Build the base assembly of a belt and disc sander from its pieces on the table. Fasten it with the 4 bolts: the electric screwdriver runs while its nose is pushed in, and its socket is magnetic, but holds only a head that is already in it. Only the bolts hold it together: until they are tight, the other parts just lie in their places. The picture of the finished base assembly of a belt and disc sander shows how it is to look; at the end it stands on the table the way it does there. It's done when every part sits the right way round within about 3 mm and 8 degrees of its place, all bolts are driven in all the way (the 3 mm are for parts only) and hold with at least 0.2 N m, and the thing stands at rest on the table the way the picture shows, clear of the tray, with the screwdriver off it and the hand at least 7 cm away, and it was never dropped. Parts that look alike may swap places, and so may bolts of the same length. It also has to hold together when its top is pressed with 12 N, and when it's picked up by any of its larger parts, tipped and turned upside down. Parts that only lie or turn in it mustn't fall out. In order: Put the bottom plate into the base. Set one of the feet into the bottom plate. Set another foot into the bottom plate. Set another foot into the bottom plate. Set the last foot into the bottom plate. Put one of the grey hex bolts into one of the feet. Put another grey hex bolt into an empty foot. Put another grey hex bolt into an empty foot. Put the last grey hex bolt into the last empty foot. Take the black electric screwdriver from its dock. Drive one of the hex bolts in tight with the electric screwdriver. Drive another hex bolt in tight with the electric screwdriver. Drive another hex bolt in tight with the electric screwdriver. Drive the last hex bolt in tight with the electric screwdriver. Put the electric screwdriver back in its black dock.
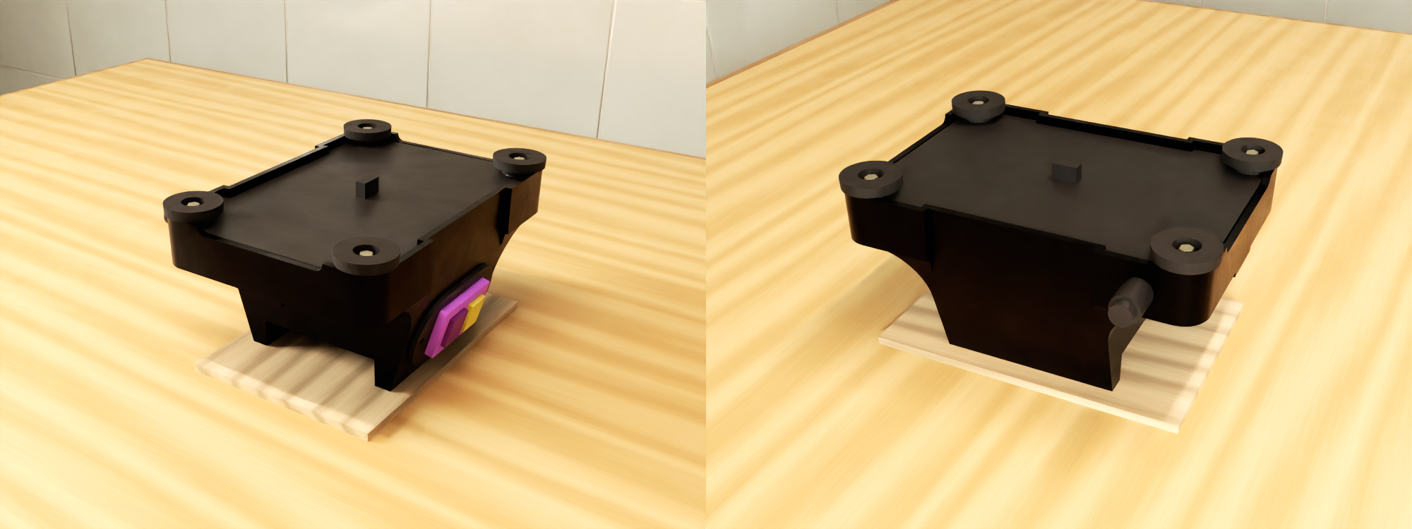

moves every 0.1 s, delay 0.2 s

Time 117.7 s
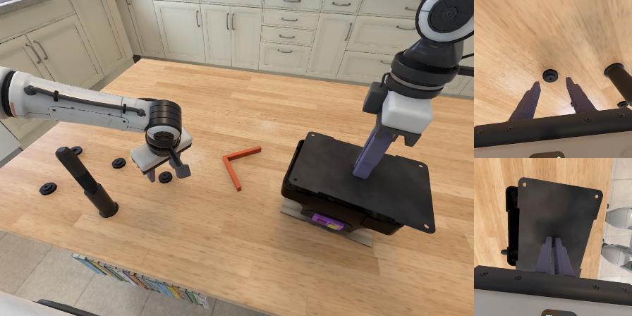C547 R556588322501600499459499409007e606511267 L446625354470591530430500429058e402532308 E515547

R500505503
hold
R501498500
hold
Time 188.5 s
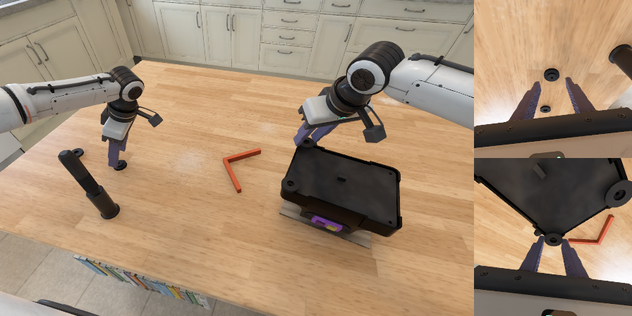C547 R543603363489591539404500473039e598540277 L407627369458591500501500400057e399547306 E515547

hold
hold
hold
hold
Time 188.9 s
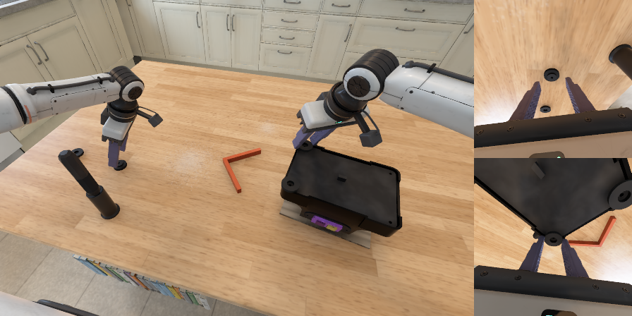C547 R543604363489591539404500473039e598541278 L407627369458591500501500400057e399547306 E515547

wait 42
L498503501
L494509501
L492515501
L493517500
L497515500
L499510500
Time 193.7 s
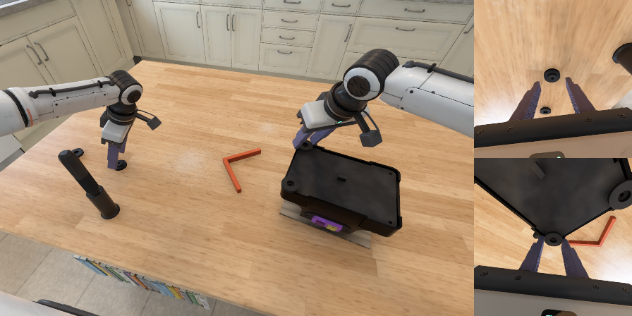C547 R543604363489591539404500473039e598541278 L404631370458591500501500400057e400549306 E515547

L500506500
hold
hold
L500500500500500500460
